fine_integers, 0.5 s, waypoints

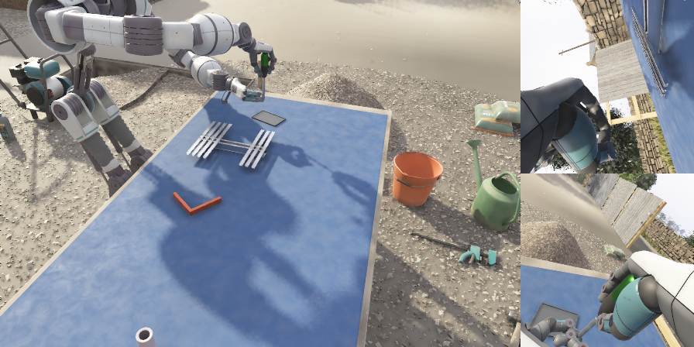R 735 193 290, 11 16 -98, 51 84 19, 20, tips 22 37 153, 34 76 154, 9 79 154. L 743 193 162, 95 26 -18, -30 91 -27, 0, tips 24 -49 133, 28 -64 135, 9 -55 84. Base. Camera 1231 -1426 968, -24 77 -59, 95 31 2
73452,19271,29021,8292,29550,2819,1989,2197,3734,15321,3410,7607,15446,949,7918,15382,74287,19282,16182,-4775,16813,-81,0,2415,-4908,13343,2828,-6415,13516,859,-5467,8447,0,0,0

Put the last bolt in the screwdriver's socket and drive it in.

73496,19424,29051,12773,27550,2592,494,2393,6619,14322,3183,6506,15059,826,6391,14684,74275,19259,16224,-4775,16823,-79,43,2522,-5237,13204,2846,-6163,13324,855,-5466,8510,1,3,1
